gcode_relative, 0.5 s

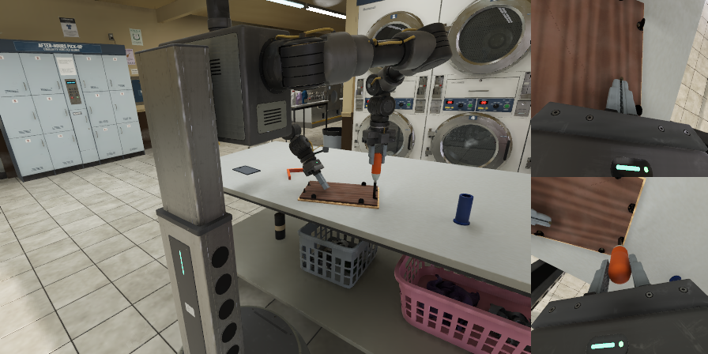R 549 -272 174, 0 0 -100, 77 -64 0, 34. L 482 -88 50, 0 -63 -78, -96 -21 17, 2. Base. Camera -520 -654 492, 70 63 -32, 66 -75 -5

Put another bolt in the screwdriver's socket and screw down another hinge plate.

T1 G91 G1 X0.0 Y0.0 Z0.0 A0.0 B0.0 C0.0 S24.2
T2 G91 G1 X-5.4 Y-25.5 Z-19.8 A-1.0 B-7.6 C-9.2 S0.4
